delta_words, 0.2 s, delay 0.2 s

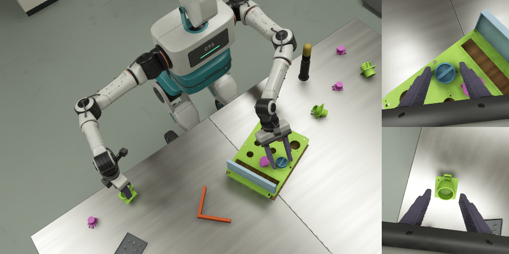R -489 1577 697, -2 100 1, 74 2 -68, 62. L 142 1599 791, 21 87 -45, -90 0 -43, 62. Base. Camera 1663, -12 85 52, 99 14 0

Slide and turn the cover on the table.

R right 0 L tipaway 0 close 28 B500500500
